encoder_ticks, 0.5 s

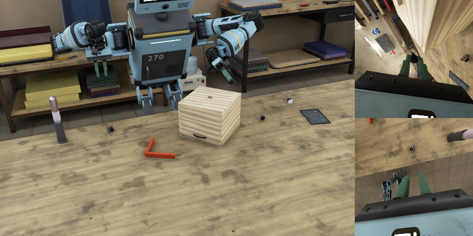R joints 141 69 -86 106 104 -109 40, 449 -386 1044, 0 0 -100, 1 -100 0, 24. L joints 142 41 -124 124 14 -75 -17, 615 196 982, 96 5 -28, -25 62 -74, 18. Torso joints 359. Base. Camera 2041 -462 1622, -85 23 -47, 28 96 -5
3648,2828,1069,3259,3231,803,2506,24,3659,2513,635,3463,2208,1191,1857,18,359,0,0,2048

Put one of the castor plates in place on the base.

3648,2828,1071,3258,3232,801,2506,24,3609,2459,618,3420,2044,1176,1601,0,358,0,0,2048
